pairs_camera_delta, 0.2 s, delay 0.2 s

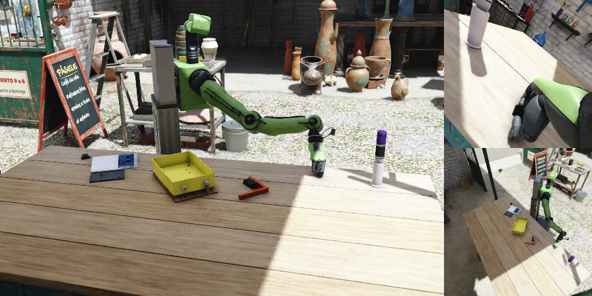R 419 115 1957, 3 93 36, -6 36 -93, 12, tips 17 28 107, 17 66 107, 6 43 74, -10 40 66. Base. Camera 1590, -3 -93 -37

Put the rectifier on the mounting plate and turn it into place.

position x=+0 y=+1 z=+0 rotation rx=+0.0 ry=+0.0 rz=+0.1 grip=-5 thumb thumb_x=+0 thumb_y=+2 thumb_z=+0 index index_x=+0 index_y=-5 index_z=+1 middle middle_x=+0 middle_y=+0 middle_z=+0 ring ring_x=+0 ring_y=+0 ring_z=+0
